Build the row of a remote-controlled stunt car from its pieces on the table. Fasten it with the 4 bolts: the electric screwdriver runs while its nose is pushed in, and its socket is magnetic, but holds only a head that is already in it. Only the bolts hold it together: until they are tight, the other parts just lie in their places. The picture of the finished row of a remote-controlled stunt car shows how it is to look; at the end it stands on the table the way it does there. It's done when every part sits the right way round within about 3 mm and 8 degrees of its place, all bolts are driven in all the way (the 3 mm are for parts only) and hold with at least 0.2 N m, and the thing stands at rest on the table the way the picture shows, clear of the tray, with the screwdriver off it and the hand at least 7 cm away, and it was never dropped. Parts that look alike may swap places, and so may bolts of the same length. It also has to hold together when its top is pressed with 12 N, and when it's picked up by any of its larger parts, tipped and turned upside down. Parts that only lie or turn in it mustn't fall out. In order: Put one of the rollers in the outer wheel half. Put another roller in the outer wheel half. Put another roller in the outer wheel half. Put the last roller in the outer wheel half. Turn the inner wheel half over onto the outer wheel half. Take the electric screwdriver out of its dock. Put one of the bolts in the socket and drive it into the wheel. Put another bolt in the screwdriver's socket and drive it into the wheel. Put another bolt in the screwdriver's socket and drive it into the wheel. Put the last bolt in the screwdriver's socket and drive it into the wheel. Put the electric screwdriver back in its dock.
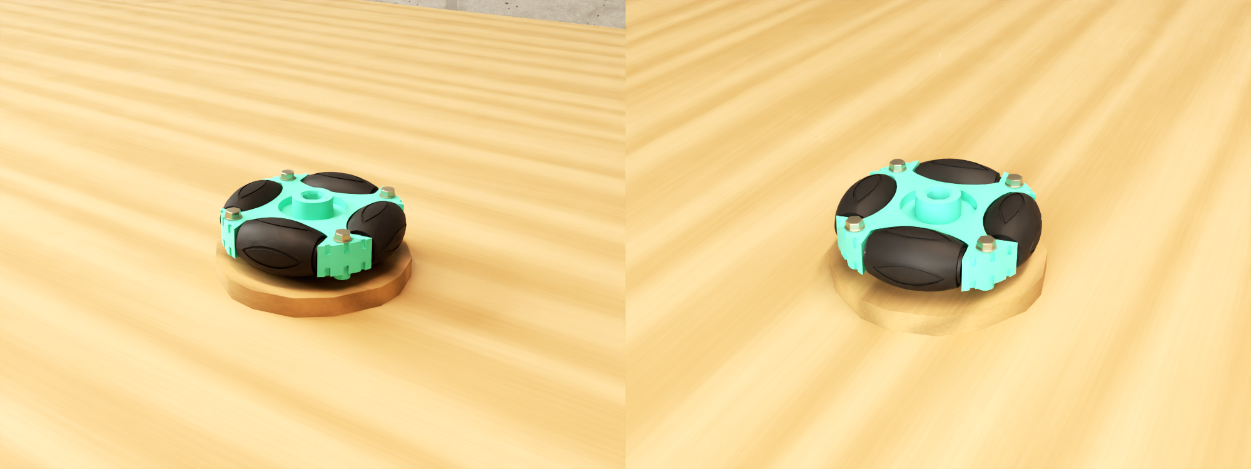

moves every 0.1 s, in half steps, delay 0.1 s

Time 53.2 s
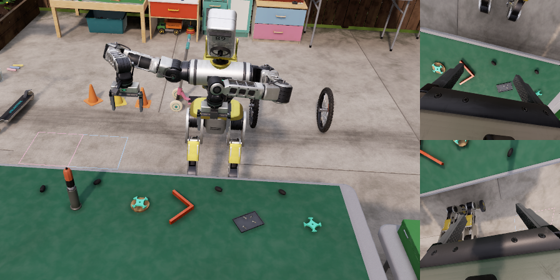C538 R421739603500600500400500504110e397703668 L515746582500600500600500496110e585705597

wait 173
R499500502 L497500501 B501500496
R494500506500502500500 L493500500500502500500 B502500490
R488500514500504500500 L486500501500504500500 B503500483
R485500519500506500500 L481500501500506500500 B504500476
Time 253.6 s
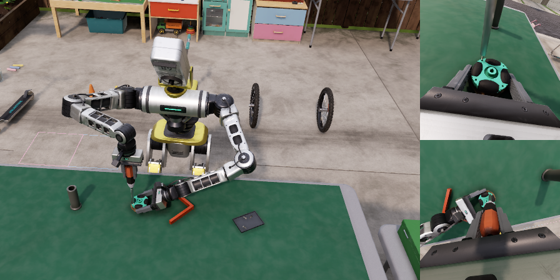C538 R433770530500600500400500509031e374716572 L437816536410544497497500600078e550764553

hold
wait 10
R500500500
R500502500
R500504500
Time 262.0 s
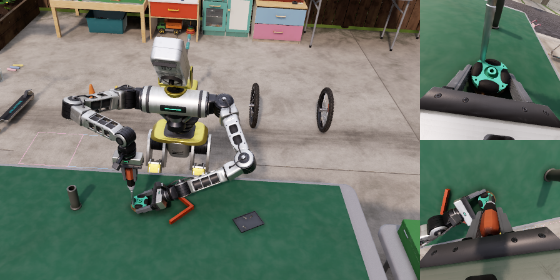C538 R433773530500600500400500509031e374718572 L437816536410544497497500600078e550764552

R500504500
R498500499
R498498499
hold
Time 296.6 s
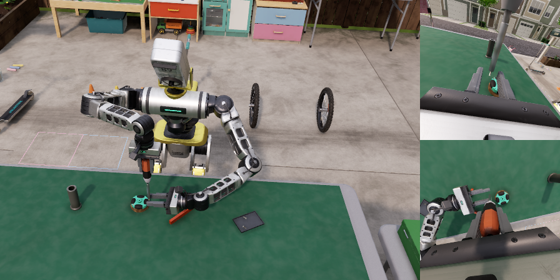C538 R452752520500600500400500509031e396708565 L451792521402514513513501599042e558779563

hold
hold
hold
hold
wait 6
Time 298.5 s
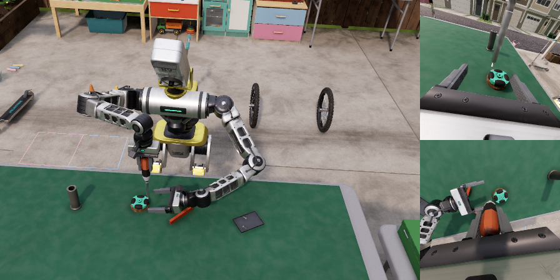C538 R450754525500600500400500509031e392708566 L453798525403523509509499600094e562778565

R484518548 L465528537500490477500
R485520551 L464528539499488478500
R485524547e468500516 L466528536498490483500
R486526540 L468530528499492486500
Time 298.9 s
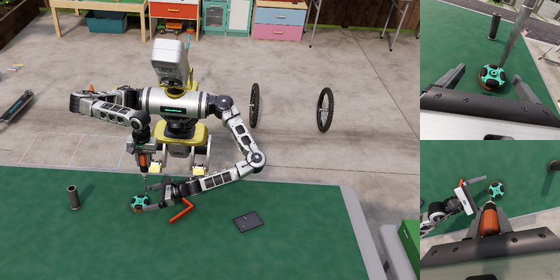C538 R446759536500600500400501509031e383710570 L445804533408539500500500600104e562769559

R490528529 L469534517
R495532516 L468534507500498496500
R500530504 L474534501
R500526500 L482528499
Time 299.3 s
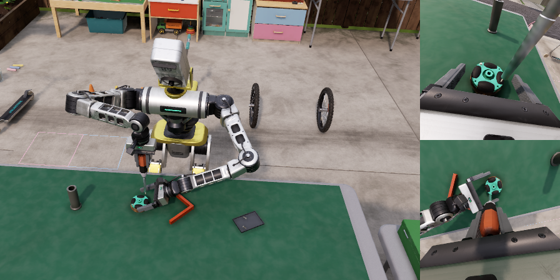C538 R445766542500600500400500509031e379711571 L438811537410544497497501600104e554762553

R500520500 L491522499
R500512500 L498514499
R498504499 L500506500
hold
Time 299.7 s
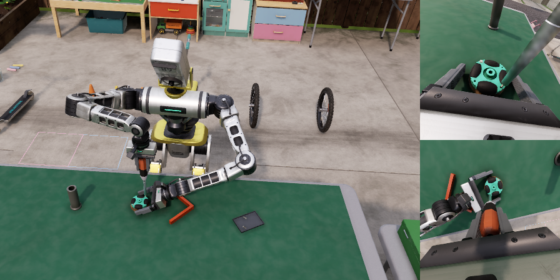C538 R445770541500600500400500509031e378714571 L436816536410544497497500600104e551766553

R500498500
L500500500
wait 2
L500500500500500500460
L500500500500500500460
L500500500500500500460
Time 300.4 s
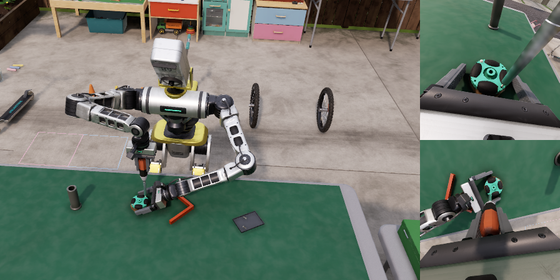C538 R445770541500600500400500509031e378714571 L436816536410544497497501600087e551766553

L500500500500500500490
L500500500500500500490
L500500500500500500490
hold
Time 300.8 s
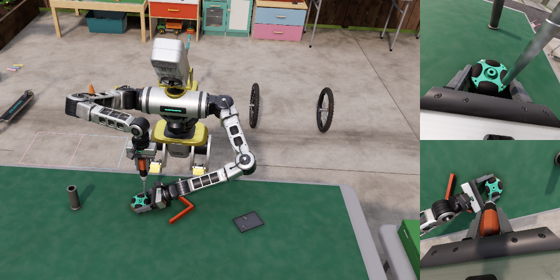C538 R445770541500600500400500509031e378714571 L436816536410544497497501600078e551766553

hold
hold
hold
hold
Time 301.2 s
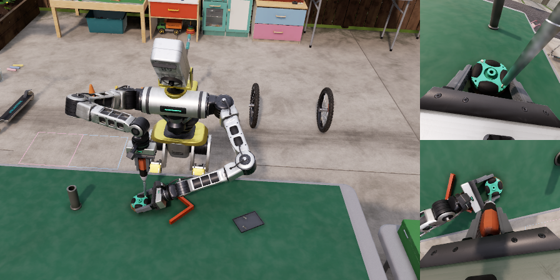C538 R445770541500600500400500509031e378714571 L436816536410544497497501600078e551766553

hold
hold
hold
hold
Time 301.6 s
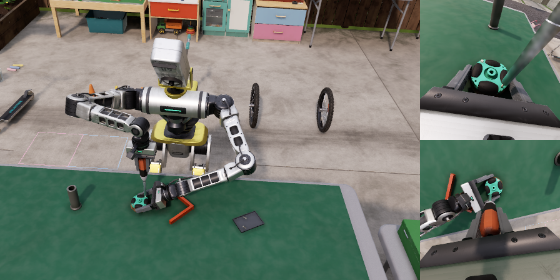C538 R445770541500600500400500509031e378714571 L436816536410544497497501600078e551766553

hold
hold
hold
hold
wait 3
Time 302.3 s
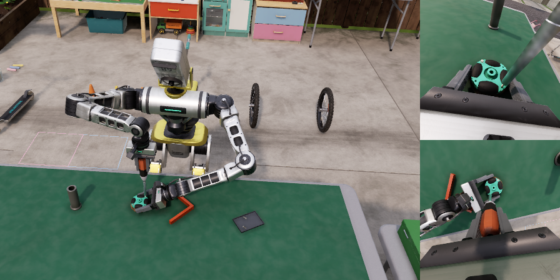C538 R445770541500600500400500509031e378714571 L436816536410544497497501600078e551766553

hold
hold
hold
hold
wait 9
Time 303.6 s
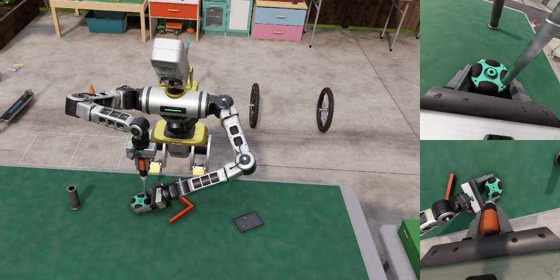C538 R445770541500600500400500509031e378714571 L436816536410544497497501600078e551766553

hold
hold
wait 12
R501498503
hold
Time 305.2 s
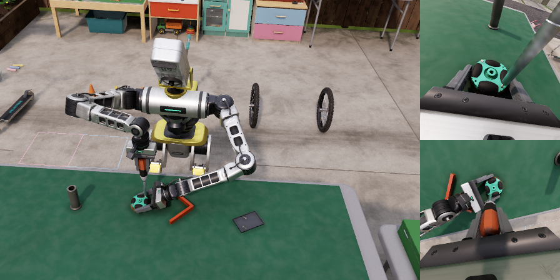C538 R445770541500600500400500509031e378714571 L436816536410544497497501600078e551766553

hold
R500500500
R500502500
R501506503
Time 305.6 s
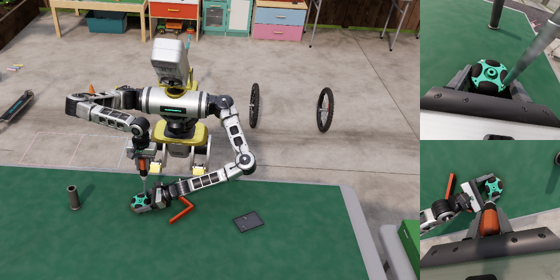C538 R445770542500600500400500509031e378714571 L436816536410544497497501600078e551766553

R502506501
R500506500
hold
hold
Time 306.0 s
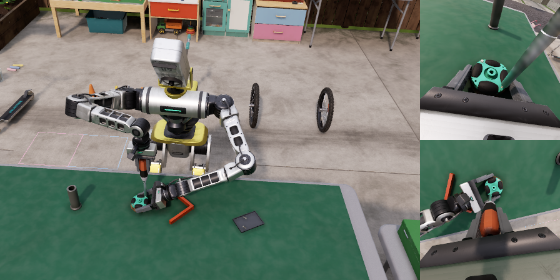C538 R445772542500600500400500509031e378714570 L436816536410544497497501600078e551766553

hold
hold
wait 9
R500502500
R498504499
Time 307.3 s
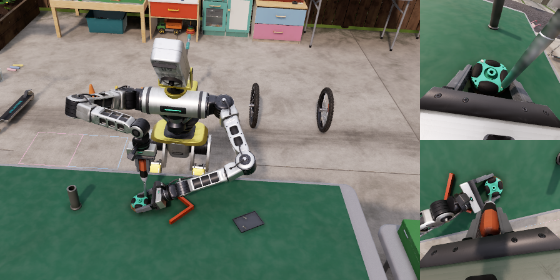C538 R445772542500600500400500509031e378714570 L436816536410544497497501600078e551766553

R500504500
R500502500
R500502500
hold
R500504500
R500506500
R500508500
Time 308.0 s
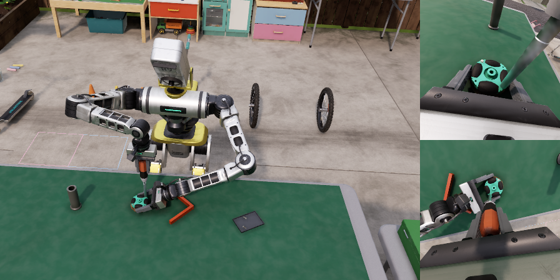C538 R445773542500600500400500509031e378715570 L436816536410544497497501600078e551766553

R500508500
hold
hold
hold
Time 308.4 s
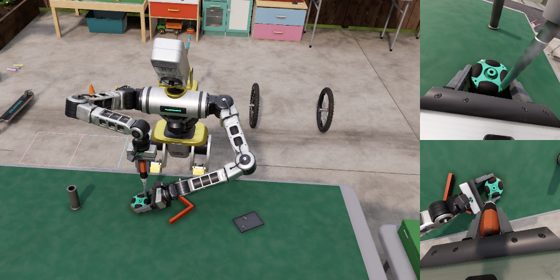C538 R445773542500600500400500509031e378715570 L436816536410544497497501600078e551767554

R498506499
hold
hold
hold
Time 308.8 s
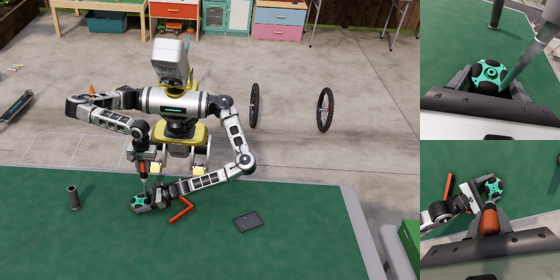C538 R445773542501600500400501509031e378715570 L436816536410544497497501600078e551767554

hold
hold
R500506500
hold
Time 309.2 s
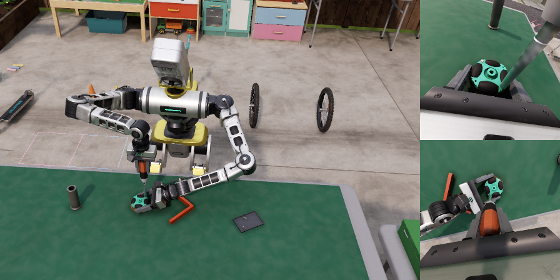C538 R445773542501600500400501509031e378715570 L436816536410544497497501600078e551767553

hold
R500506500
hold
hold
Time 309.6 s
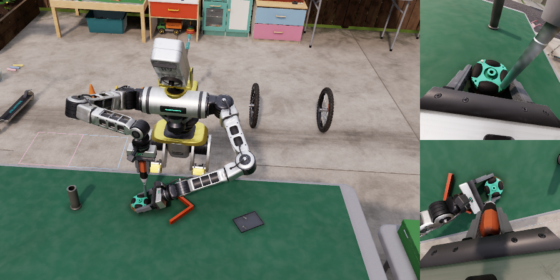C538 R445773542500600500400500509031e378715570 L436816536410544497497501600078e551767553

R500506500
hold
hold
hold
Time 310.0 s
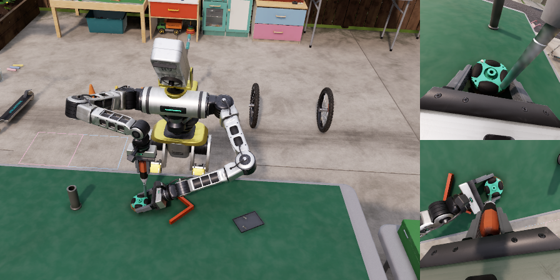C538 R445773542500600500400500509031e378715570 L436816536410544497497501600078e551767553

R500506500
hold
hold
hold
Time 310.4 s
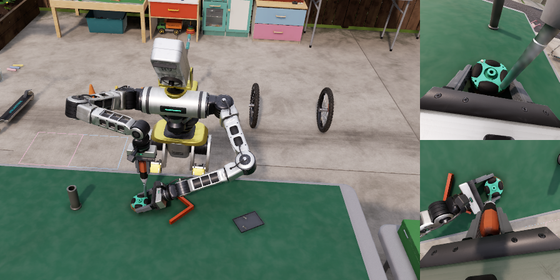C538 R445773542500600500400500509031e378715570 L436816536410544497497501600078e551767553

hold
hold
hold
hold
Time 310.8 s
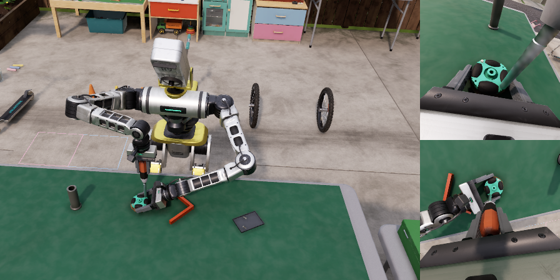C538 R445773542500600500400500509031e378715570 L436816536410544497497501600078e551767553

hold
hold
hold
hold
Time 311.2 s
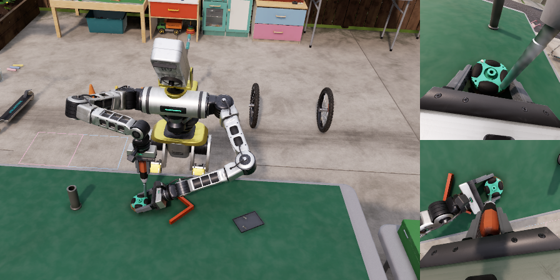C538 R445773542500600500400500509031e378715570 L436816536410544497497501600078e551766553

hold
hold
hold
hold
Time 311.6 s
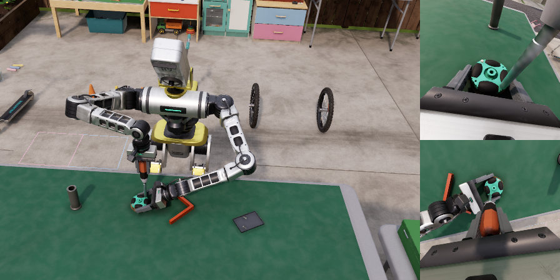C538 R445773542500600500400500509031e378715570 L436816536410544497497501600078e551766553

hold
hold
R499504502
hold
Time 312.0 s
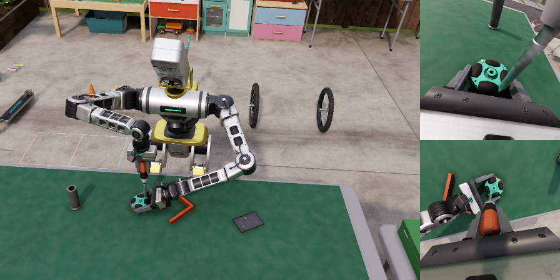C538 R445773542500600500400500509031e378715570 L436816536410544497497501600078e551766553

R499506502
hold
hold
R500506500
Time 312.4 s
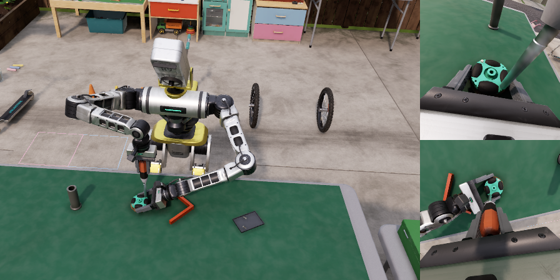C538 R445773542500600500400500509031e378715570 L436816536410544497497501600078e551766553

R500508500
hold
hold
hold
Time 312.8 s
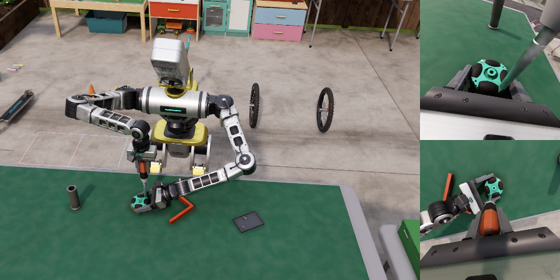C538 R445774542500600500400500509031e378715570 L436816536410544497497501600078e551766553

hold
R500508500
hold
hold
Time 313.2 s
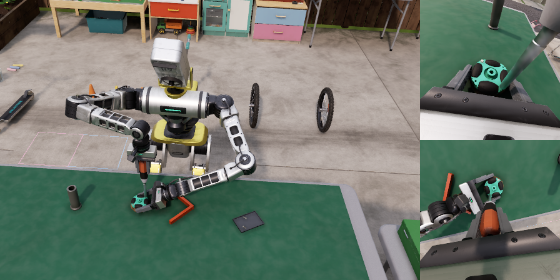C538 R445774542500600500400500509031e378715570 L436816536410544497497501600078e551766553

hold
hold
hold
R502506501
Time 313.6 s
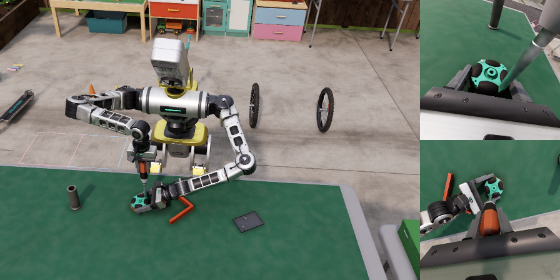C538 R445774542500600500400500509031e378715570 L436816536410544497497501600078e551766553

hold
R500506500
hold
hold
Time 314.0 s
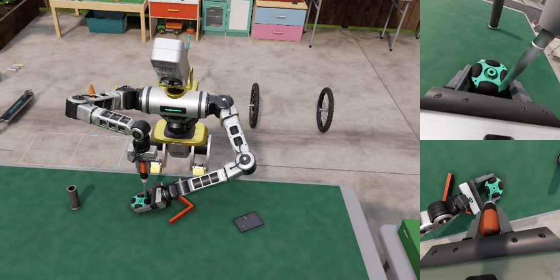C538 R445774542500600500400500509031e378715570 L436816536410544497497501600078e551766553

hold
hold
hold
hold
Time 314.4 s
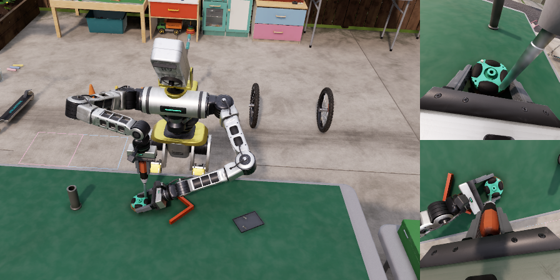C538 R445774542500600500400500509031e378715570 L436816536410544497497501600078e551766553

hold
R498508499
hold
hold
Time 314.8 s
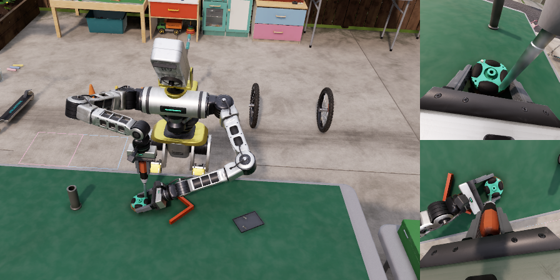C538 R445774542500600500400500509031e378716570 L436816536410544497497501600078e551766553

hold
R500506500
hold
R500504500
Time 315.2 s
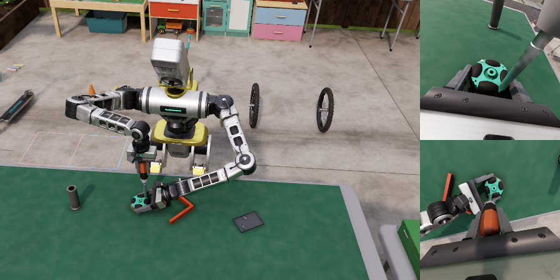C538 R445774542500600500400500509031e378716570 L436816536410544497497501600078e551766553

hold
R500506500
hold
hold
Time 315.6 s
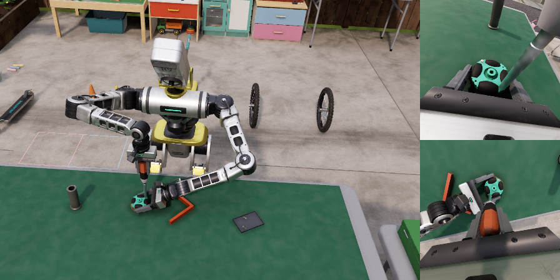C538 R445774542500600500400500509031e378716570 L436816536410544497497501600078e551766553

hold
hold
hold
hold
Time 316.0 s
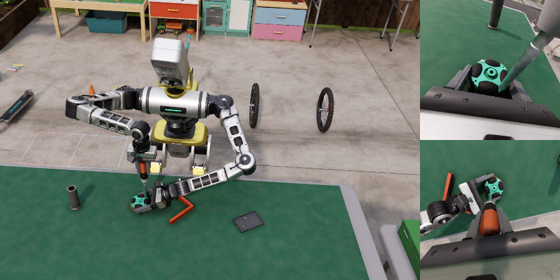C538 R445774542500600500400500509031e378716570 L436816536410544498498501600078e551767554

hold
R500504500
R500500500 L500504500
R500498500 L500506500
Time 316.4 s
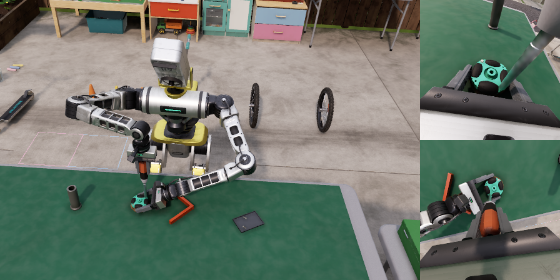C538 R445774542500600500400500509031e378716570 L436816536410544497497501600078e551767553

R500496500
R498490499 L503508499
R498486499
R499482502
